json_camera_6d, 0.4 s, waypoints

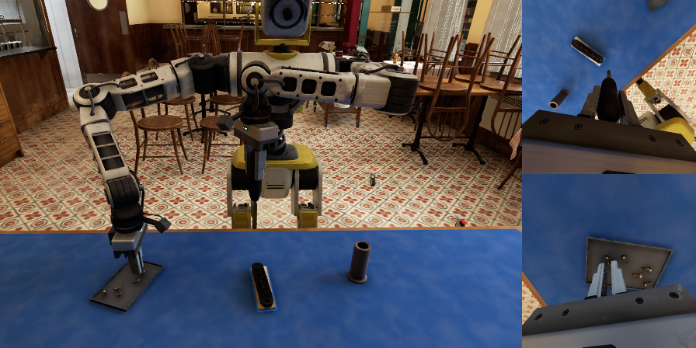R -303 226 801, -2 90 44, 7 44 -89, 10. L -15 -6 751, -2 90 44, -54 -38 75, 31. Base. Camera 588, 2 -90 -44
{"right": {"position": [-0.303, 0.226, 0.801], "rotation": [0.997, -0.018, 0.072, 0.073, 0.445, -0.893], "gripper": 0.010}, "left": {"position": [-0.015, -0.006, 0.751], "rotation": [-0.844, 0.220, -0.489, -0.536, -0.381, 0.753], "gripper": 0.031}, "base": [0.000, 0.000, 0.000]}

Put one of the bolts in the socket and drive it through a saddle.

{"right": {"position": [-0.302, 0.233, 0.805], "rotation": [0.996, -0.027, 0.085, 0.088, 0.443, -0.892], "gripper": 0.010}, "left": {"position": [-0.015, -0.007, 0.750], "rotation": [-0.844, 0.219, -0.489, -0.536, -0.381, 0.754], "gripper": 0.000}, "base": [0.000, 0.000, 0.000]}
